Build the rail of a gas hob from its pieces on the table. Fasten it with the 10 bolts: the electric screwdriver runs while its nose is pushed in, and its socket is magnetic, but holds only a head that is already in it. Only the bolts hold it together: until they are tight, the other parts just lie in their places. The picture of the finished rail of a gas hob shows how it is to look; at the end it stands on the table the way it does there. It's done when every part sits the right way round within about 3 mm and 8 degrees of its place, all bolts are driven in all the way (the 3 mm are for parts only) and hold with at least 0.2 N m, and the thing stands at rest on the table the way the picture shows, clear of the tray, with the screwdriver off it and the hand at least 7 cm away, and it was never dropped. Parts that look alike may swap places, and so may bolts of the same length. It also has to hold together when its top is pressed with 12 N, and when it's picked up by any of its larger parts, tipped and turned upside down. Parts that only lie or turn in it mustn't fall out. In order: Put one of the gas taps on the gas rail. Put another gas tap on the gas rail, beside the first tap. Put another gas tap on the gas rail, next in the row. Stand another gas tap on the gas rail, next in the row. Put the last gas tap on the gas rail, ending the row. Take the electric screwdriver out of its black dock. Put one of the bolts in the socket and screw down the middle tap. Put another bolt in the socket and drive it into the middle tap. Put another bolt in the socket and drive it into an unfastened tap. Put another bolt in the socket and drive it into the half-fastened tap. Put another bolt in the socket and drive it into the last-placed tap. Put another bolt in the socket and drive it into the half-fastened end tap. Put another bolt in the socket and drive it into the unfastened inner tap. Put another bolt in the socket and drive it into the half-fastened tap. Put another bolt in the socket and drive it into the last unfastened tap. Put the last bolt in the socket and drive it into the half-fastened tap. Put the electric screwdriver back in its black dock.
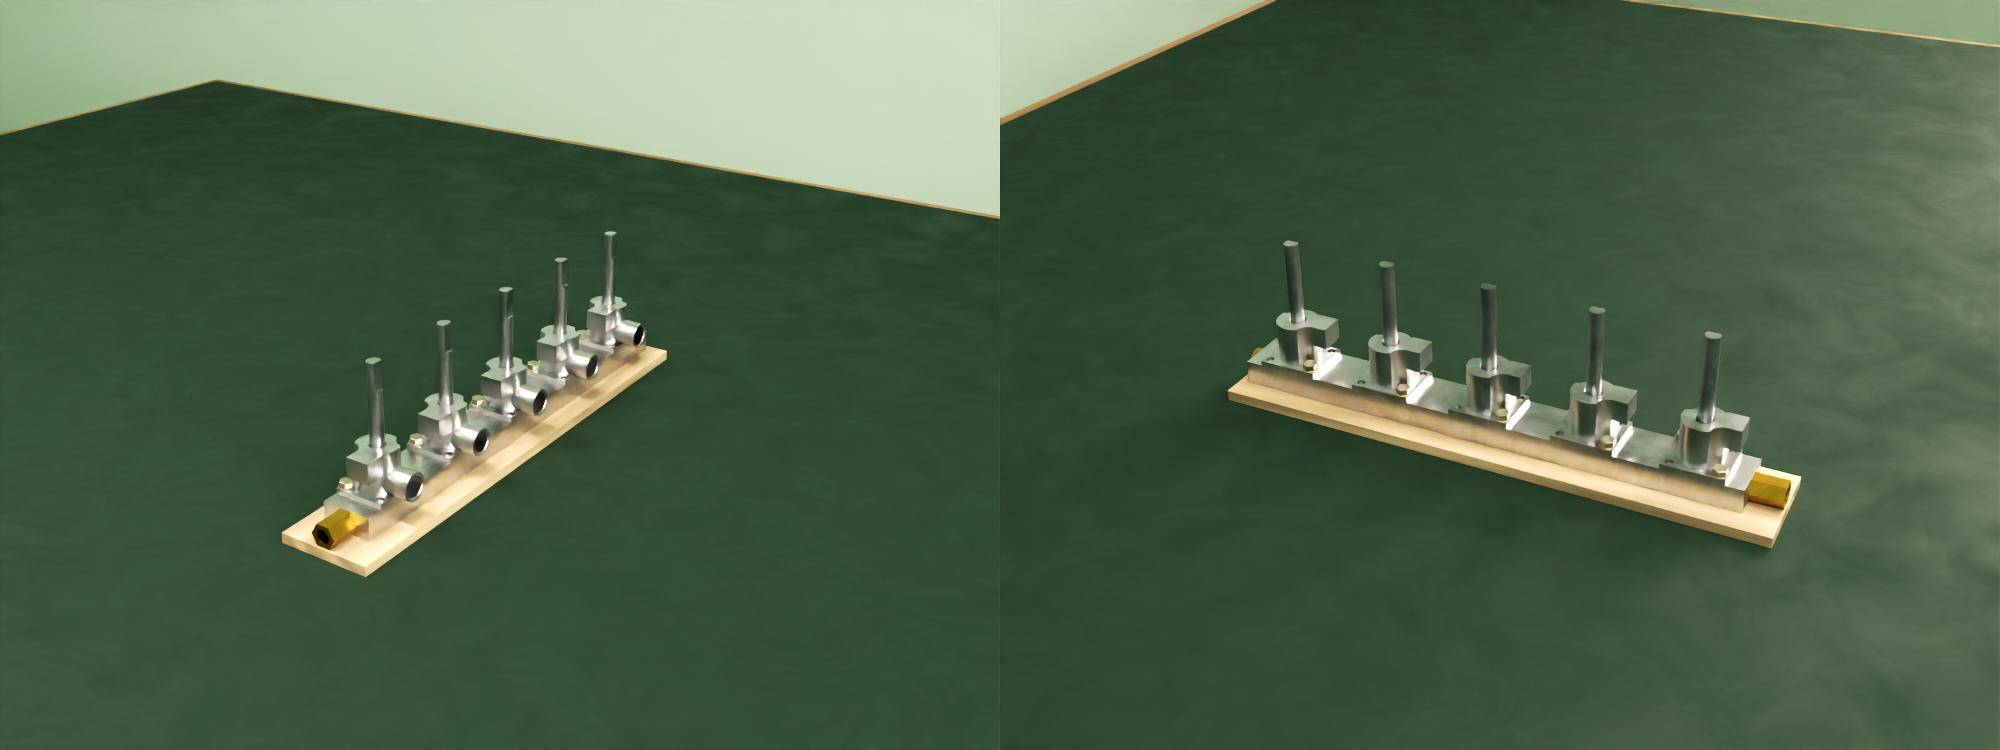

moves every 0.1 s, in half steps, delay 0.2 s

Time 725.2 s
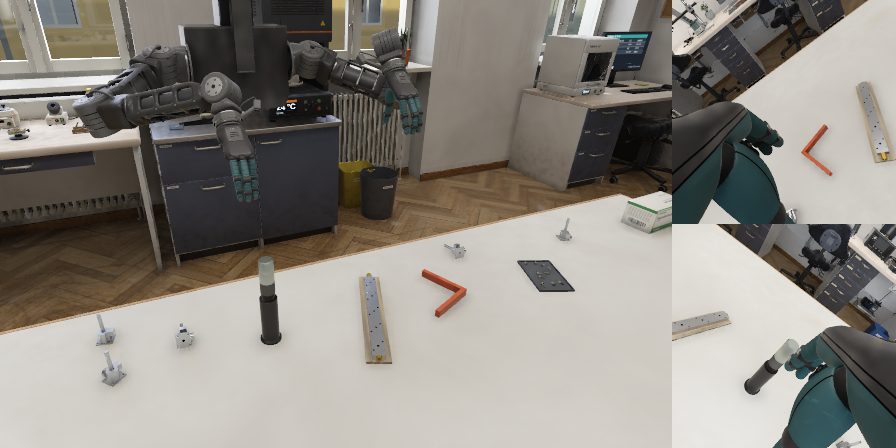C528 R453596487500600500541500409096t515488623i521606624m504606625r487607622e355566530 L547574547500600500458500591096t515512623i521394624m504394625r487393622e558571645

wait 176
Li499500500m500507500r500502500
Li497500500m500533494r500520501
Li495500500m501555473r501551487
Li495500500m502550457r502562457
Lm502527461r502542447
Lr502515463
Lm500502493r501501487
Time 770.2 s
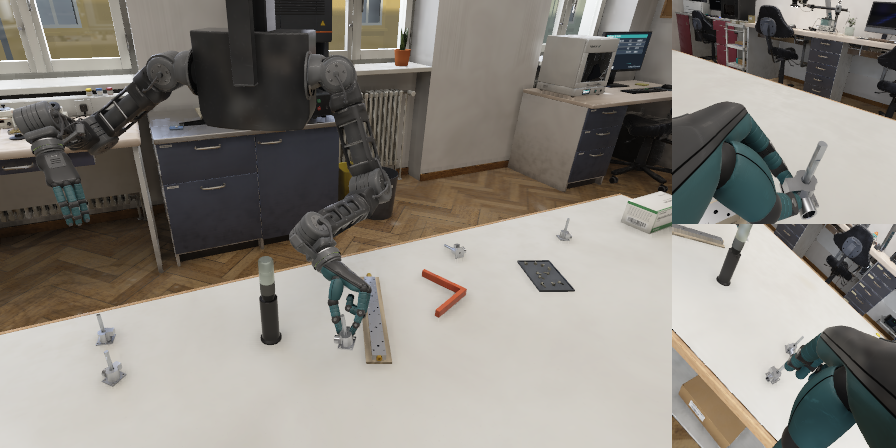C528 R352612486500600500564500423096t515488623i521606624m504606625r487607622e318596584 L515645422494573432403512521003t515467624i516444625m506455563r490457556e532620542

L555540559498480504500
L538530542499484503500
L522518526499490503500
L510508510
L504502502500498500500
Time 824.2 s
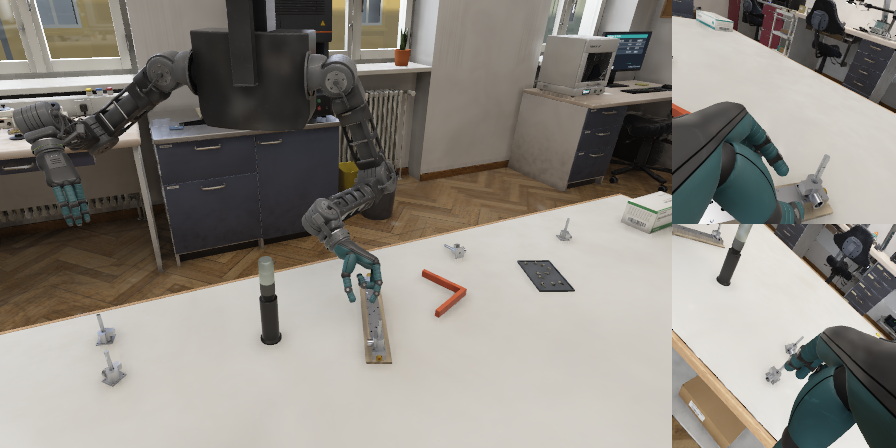C528 R352612486500600500564500423096t515488623i521606624m504606625r487607622e318596584 L514644452492567426401502513017t515475624i515431625m507457574r490460566e538622568

L405488532499528503500
L402490527498528501500e494502506
L400494523500530500500
R500500500 L399496517499530503500
L400500511499530503500e486506487
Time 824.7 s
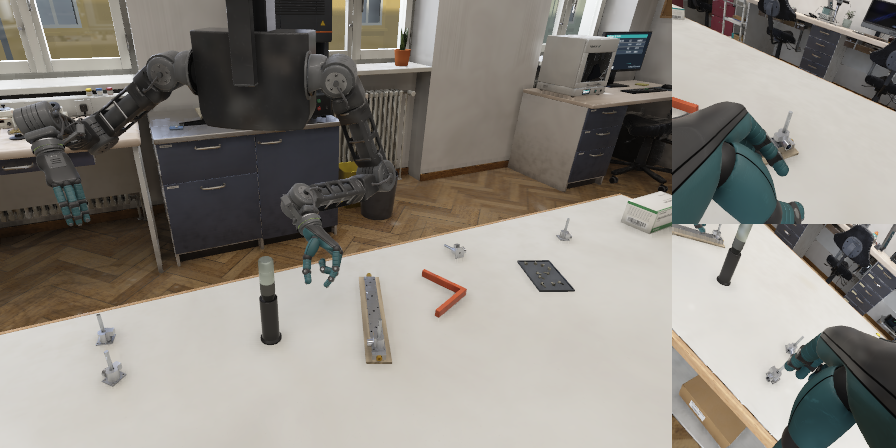C528 R352612486500600500564500423096t515488623i521606624m504606625r487607622e318596584 L490642460475566429406502535017t515475624i515431625m507457574r490460566e537622572

L401502509499530503500
L404502505499532503500
L402500501499532503500e478508474
L400502498499530503500
L400504495498530501500e472506463
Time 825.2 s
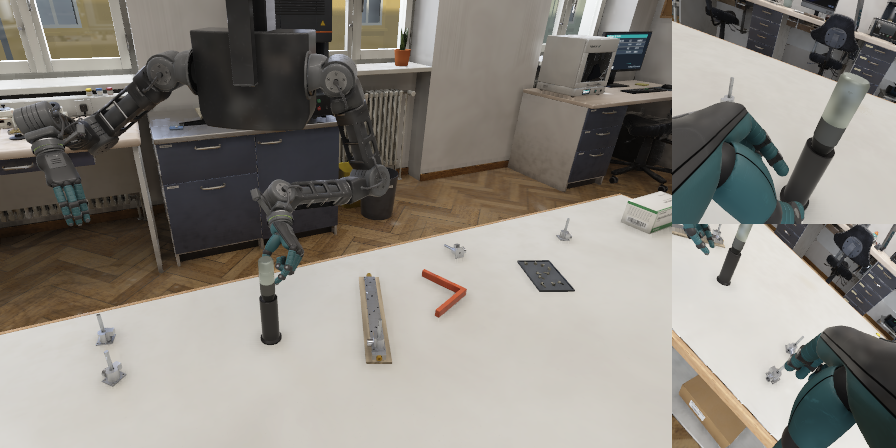C528 R352612486500600500564500423096t515488623i521606624m504606625r487607622e318596584 L460642462453565440422500562017t515475624i515431625m507457574r490460566e531625567

L402506494498532501500
L404510491499532503500
L403512489499530503500e468502456
L402512483501530502500
L401514476501532502500
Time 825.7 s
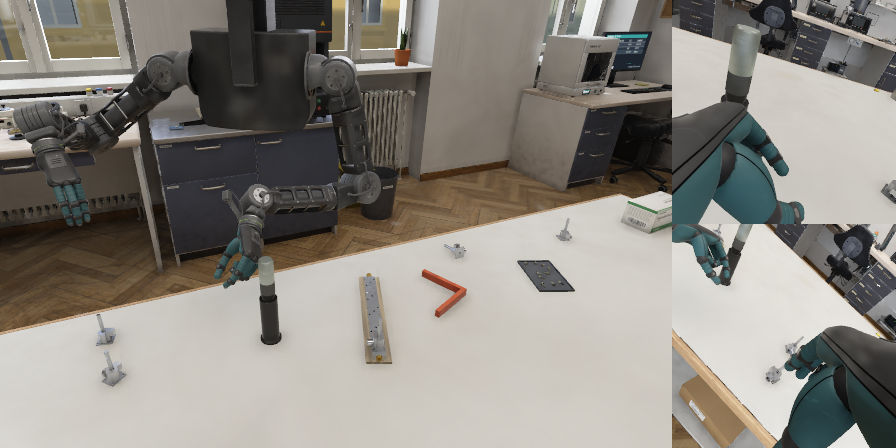C528 R352612486500600500564500423096t515488623i521606624m504606625r487607622e318596584 L432645461437564455442500581017t515475624i515431625m507457574r490460566e523626557

L403516468499532503500
L409518462499530503500e458486434
L411522459499528503500
L415524452498528501500
L420528449500526500500
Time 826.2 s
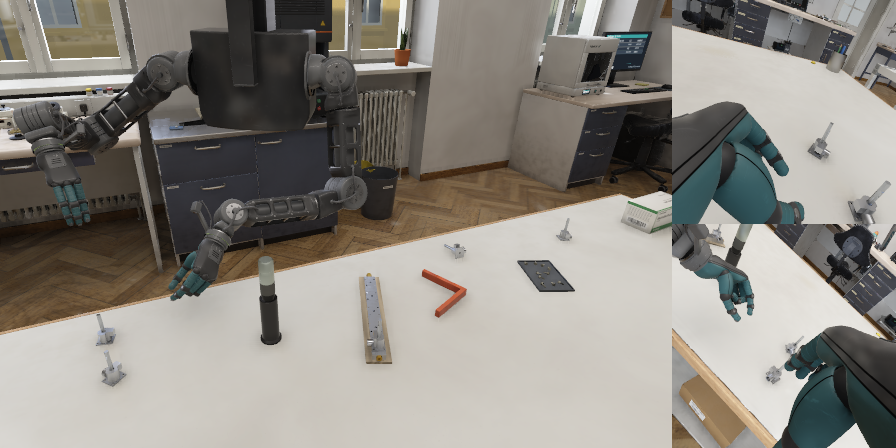C528 R352612486500600500564500423096t515488623i521606624m504606625r487607622e318596584 L409649453427562472464500593017t515475624i515431625m507457574r490460566e511623541

L430528446501522502500e450464430
L449522456501516502500
L469516467500512500500
L486510483
hold
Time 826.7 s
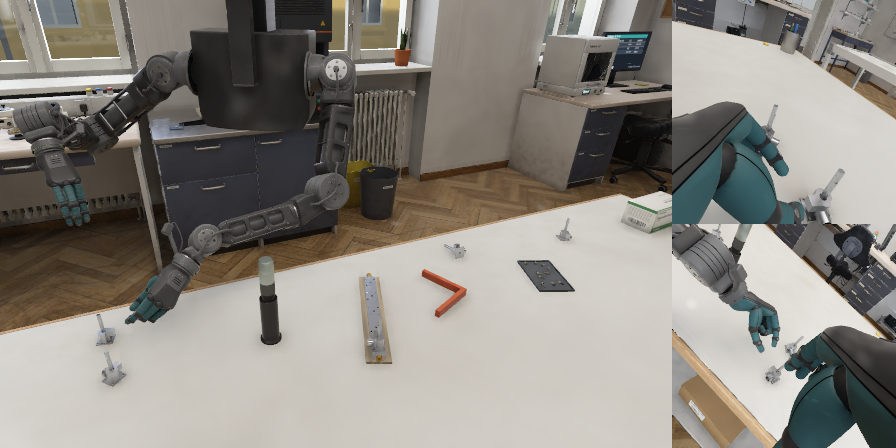C528 R352612485500600500564500423096t515488623i521606624m504606625r487607622e318596584 L392655442423562486482500598017t515475624i515431625m507457574r490460566e498616526

hold
hold
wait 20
L496506500
L488512500
L478522499498498501500e472494500
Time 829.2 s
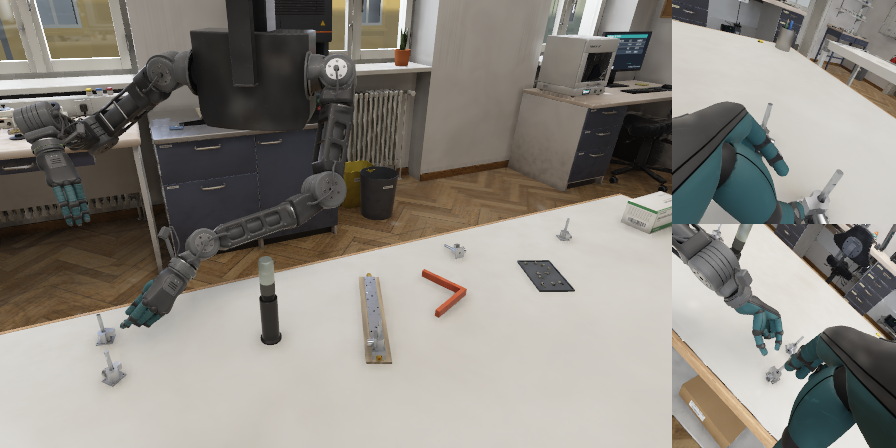C528 R352612486500600500564500423096t515488623i521606624m504606625r487607622e318596584 L392656441423562486483500598017t515475624i515431625m507457574r490460566e497615525

L468528497
L468528497e461486492
L476522498500498500500
L484516496e474488492
L485514497
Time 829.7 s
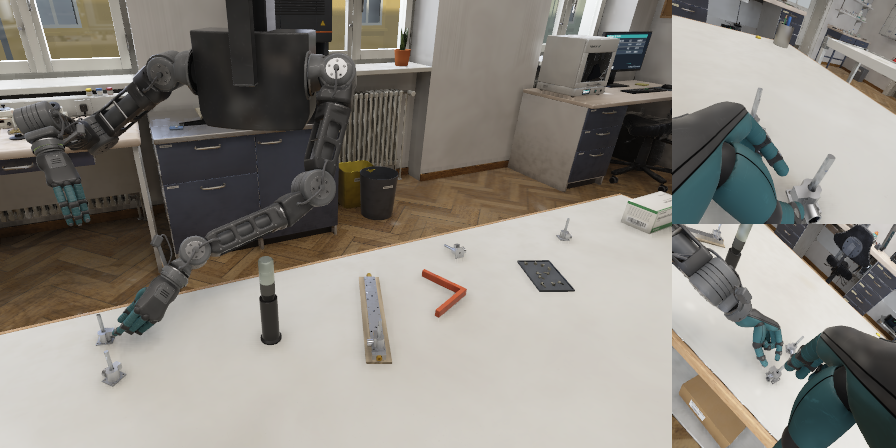C528 R352612486500600500564500423096t515488623i521606624m504606625r487607622e318596584 L385662440423561485482501598017t515475624i515431625m507457574r490460566e488613524

L487510498e485488490
L494506497
L499502498
L500502500
hold
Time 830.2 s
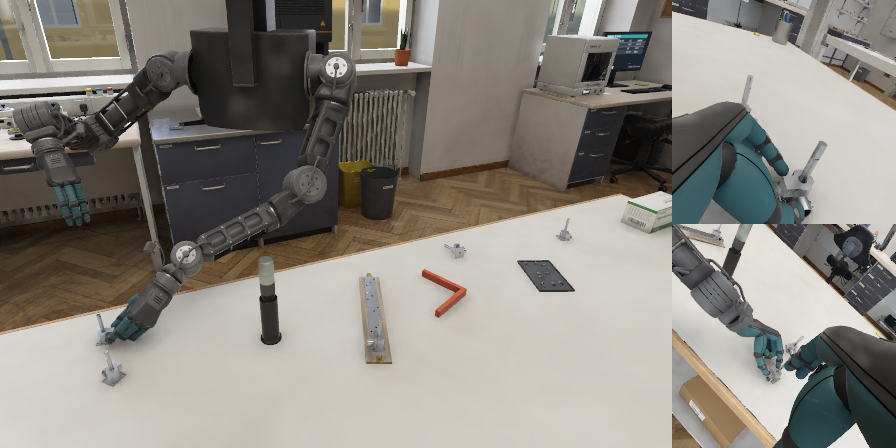C528 R352612486500600500564500423096t515488623i521606624m504606625r487607622e318596584 L382665439423562485481501598017t515475624i515431625m507457574r490460566e484610523

Lt500496500i500504500
hold
Lt500496500i500505500
Lt500497500i500505500
Lt500502500i500505500
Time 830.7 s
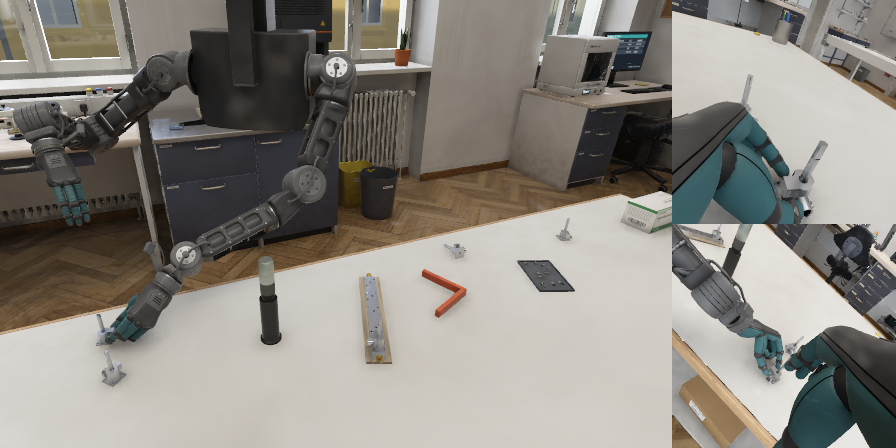C528 R352612486500600500564500423096t515488623i521606624m504606625r487607622e318596584 L382665439423562485481501598011t515472624i515434625m507457574r490460566e484610523

Lt500502500i500505500
Li500505500
Li500505500
Lt500499500i500502499
Lt501494499i501505498m500500499
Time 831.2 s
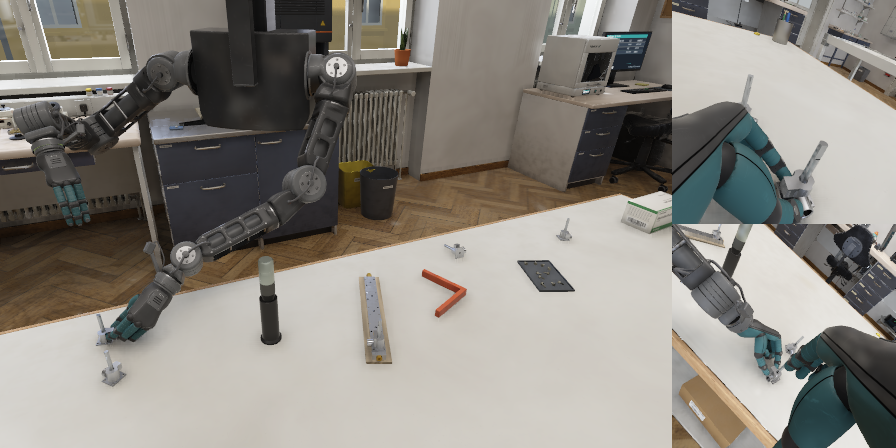C528 R352612486500600500564500423096t515488623i521606624m504606625r487607622e318596584 L382665439423562485481501598009t515473624i516441626m507457574r490460566e484610523

Lt501487497i502511496m500500497r500500497
Lt502482495i503515494
L500498500m500500497r500500497
L500494500t502485496i502515494m500500497r500500497e507496492
L500486500m500500497
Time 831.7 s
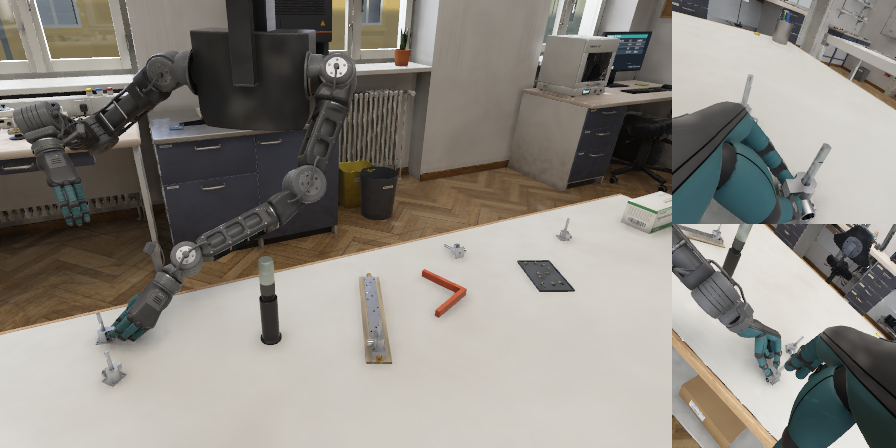C528 R352612486500600500564500423096t515488623i521606624m504606625r487607622e318596584 L382665439423562485481501598003t515469624i517445625m507456572r490460563e484610523

L501468497m500500497r500500497e525490476
L502454499m500500497r500499497e534484467
L502460499m500500497e529482470
L500474500m500500497r500499498
L500488500m500500497r500499498
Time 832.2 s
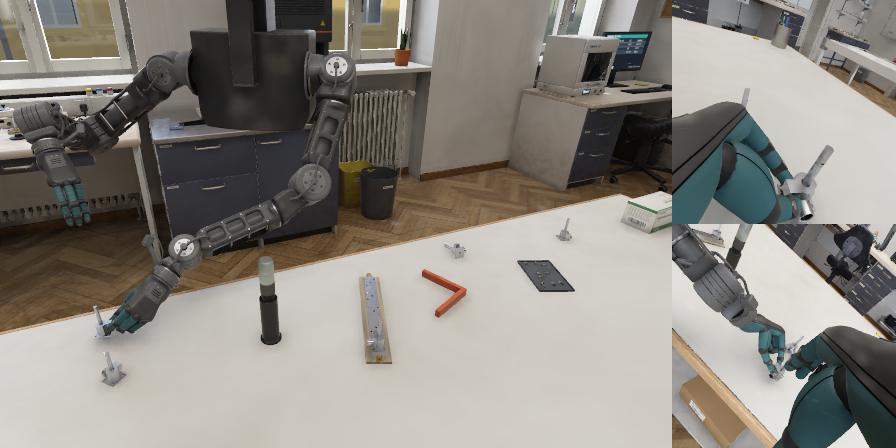C528 R352612485500600500564500423096t515488623i521606624m504606625r487607622e318596584 L382657439423562484481501598003t515469624i516445625m507456567r490459558e490607517

hold
L500498500m500499498r500499499
hold
hold
hold
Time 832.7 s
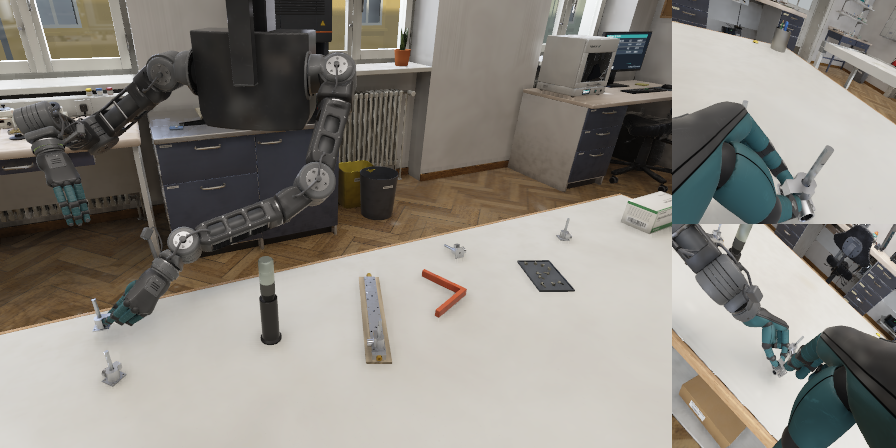C528 R352612486500600500564500423096t515488623i521606624m504606625r487607622e318596584 L382655439423562485481501598004t515469624i516445625m507455563r490457556e491607516

hold
hold
hold
Lt503485495
hold
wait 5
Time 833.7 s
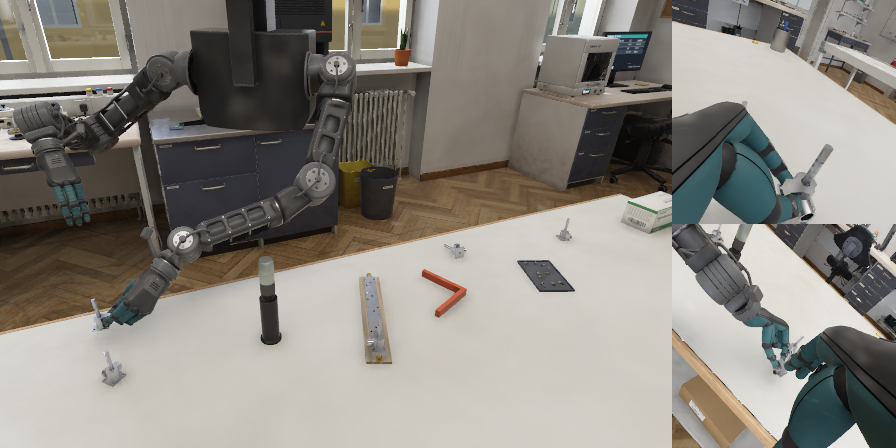C528 R352612486500600500564500423096t515488623i521606624m504606625r487607622e318596584 L382655439423562485481501598004t515469624i516445625m507455563r490457556e491607516

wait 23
L505498504500498500500
L515494514500496500500
L533490529498490501500
L556484549498484501500
L574480561498480501500e579536540
L588478560498476501500
L595478552498474501500
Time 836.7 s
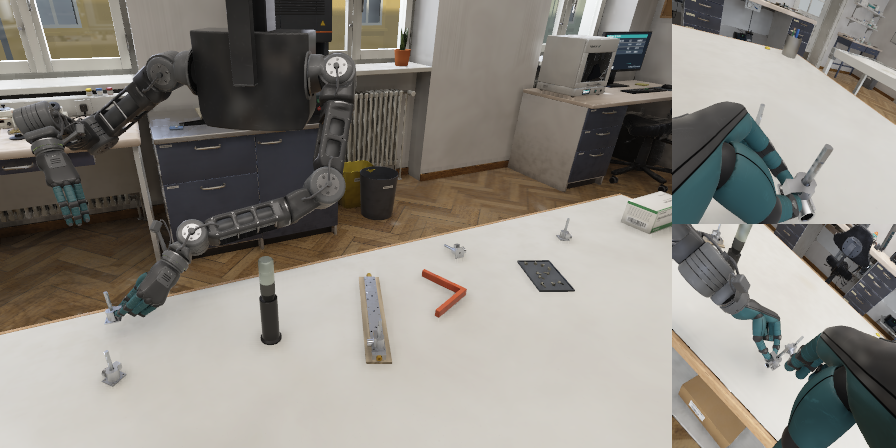C528 R352612486500600500564500423096t515488623i521606624m504606625r487607622e318596584 L391652447424561477472502596004t515469624i516445625m507455563r490457556e504614522

L598482542498472501500e575522549
L602486536498472501500
L605488530497472502500e568510546
L604490528497472502500
L604494528498470501500e559502547
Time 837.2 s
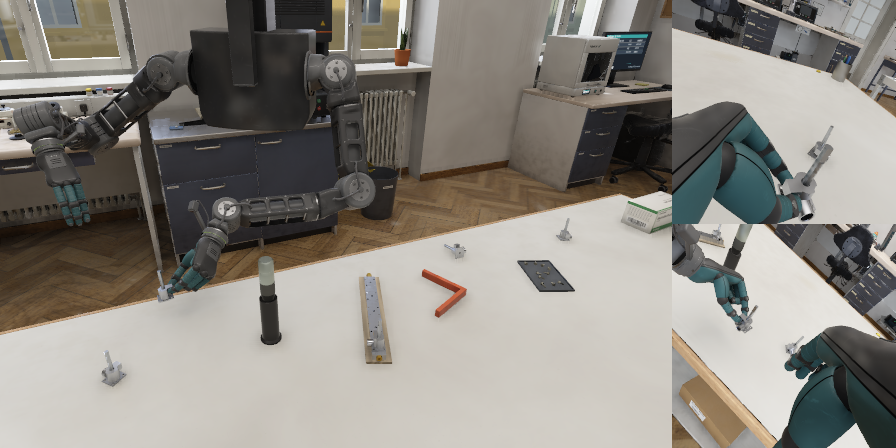C528 R352612486500600500564500423096t515488623i521606624m504606625r487607622e318596584 L421647459433560456447503585004t515469624i516445625m507455563r490457556e524619536

L603496526498470501500
L602498520497470502500e552496542
L603502514497470502500
L604504509498470501500e547488533
L604504504498470501500
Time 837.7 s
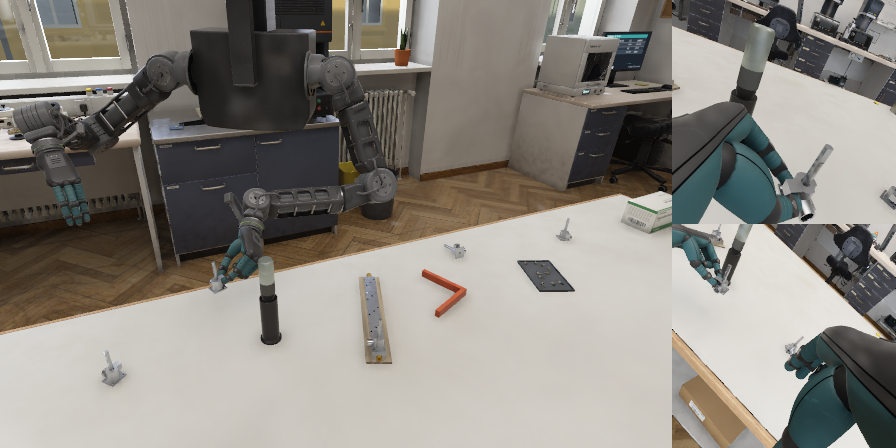C528 R352612486500600500564500423096t515488623i521606624m504606625r487607622e318596584 L446645465444558440429504570004t515469624i516445625m507455563r490457556e539619548

L603500503497470499500
L602502501497470499500e540482525
L605504497498470501500
L606506492497470502500e538478517
L606510492498470501500
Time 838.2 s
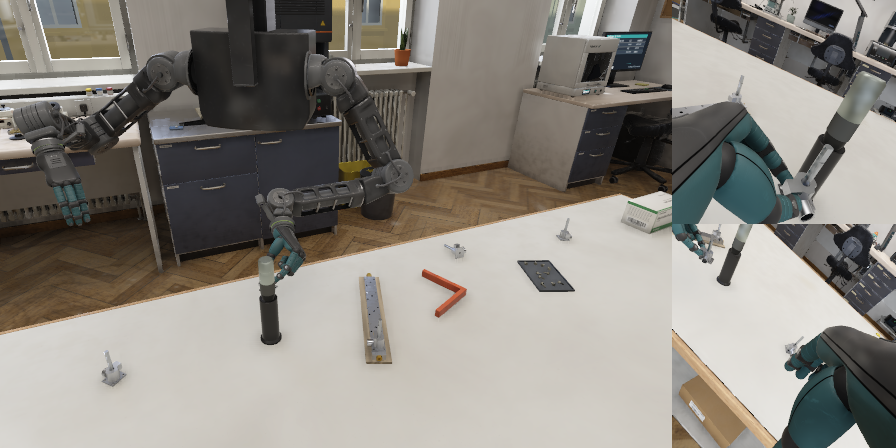C528 R352612486500600500564500423096t515488623i521606624m504606625r487607622e318596584 L478646465465556425411504545004t515469624i516445625m507455563r490457556e551614555

L604512488498470501500
L600514486498470501500e513496530
L600516481497472499500e495510547
L600516477497472499500e478520554
L596520470498474501500e466526545
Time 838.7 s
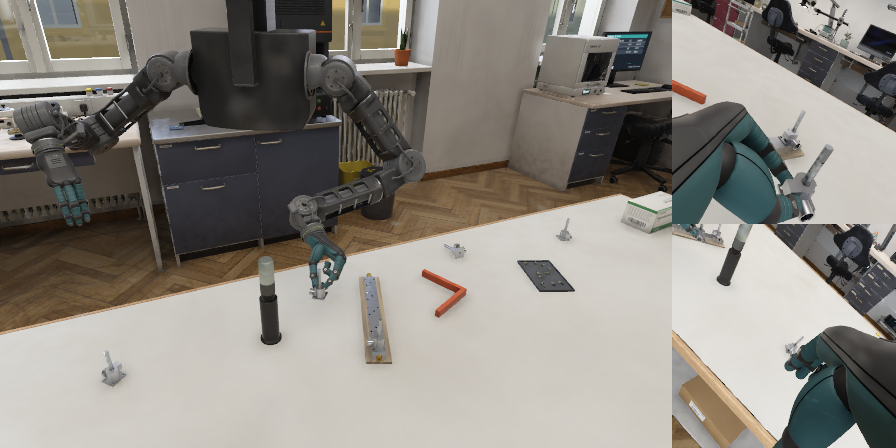C528 R352612486500600500564500423096t515488623i521606624m504606625r487607622e318596584 L504649462483554418403504522004t515469624i516445625m507455563r490457556e557611563

L587524459498476501500
L570522457498480501500e473518493
L547512466497486499500e470518496
L527510482500492500500t502486496e474516503
L511506496
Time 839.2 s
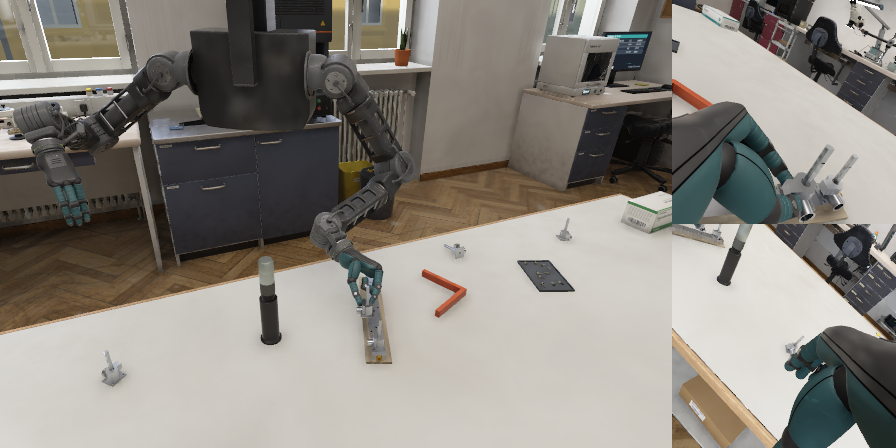C528 R352612485500600500564500423096t515488623i521606624m504606625r487607622e318596584 L528654451501553415400503501004t515469624i516445625m507455563r490457556e549616568

L503502501500498500500
L500498500
hold
hold
hold
